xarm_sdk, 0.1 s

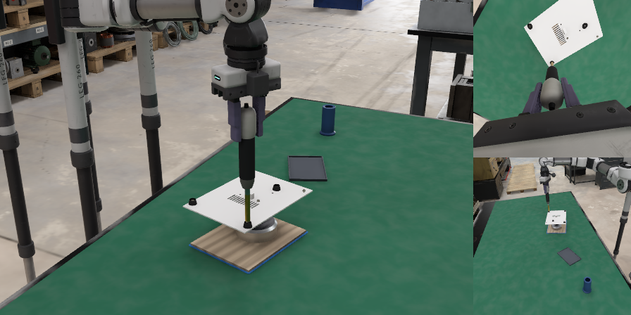R 708 -363 289, 0 1 -100, 50 86 1, 35. Base. Camera 1153 -1236 670, -43 81 -40, 88 47 -1
arm.set_servo_cartesian([707.8, -362.5, 288.9, 179.5, -0.3, 149.8])
arm.set_gripper_position(267)
base.move(0.0, 0.0, 0.0)

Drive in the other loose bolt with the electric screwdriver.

arm.set_servo_cartesian([708.3, -363.7, 289.9, 180.0, 0.0, 149.8])
arm.set_gripper_position(191)
